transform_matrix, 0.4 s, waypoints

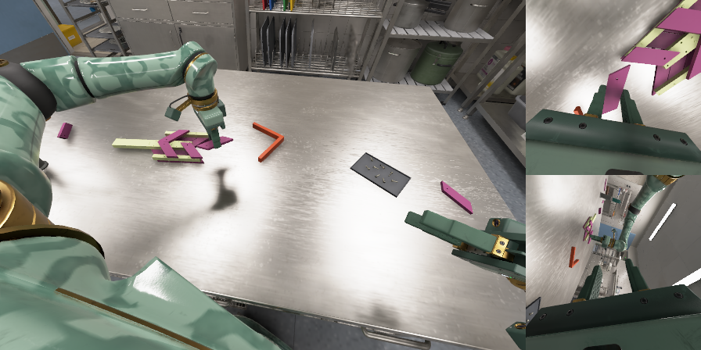R 420 -99 207, 0 100 0, -50 0 87, 42. L 495 389 79, 0 0 -100, 48 88 0, 27. Base. Head 31 52. Camera 185 38 484, 53 32 -79, 51 -86 0
right matrix: -0.866 -0.500 0.001 0.420 0.002 0.000 1.000 -0.099 -0.500 0.866 0.001 0.207; gripper: 0.042
left matrix: -0.878 0.479 0.003 0.495 0.479 0.878 -0.004 0.389 -0.005 -0.002 -1.000 0.079; gripper: 0.027
base: 0.000 0.000 0.000
head: 0.538 0.906

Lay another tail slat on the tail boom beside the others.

right matrix: -0.866 -0.500 0.001 0.419 0.002 -0.001 1.000 -0.099 -0.500 0.866 0.002 0.207
left matrix: -0.968 0.250 0.005 0.511 0.250 0.968 0.004 0.471 -0.004 0.005 -1.000 0.075; gripper: 0.000
head: 0.535 0.907
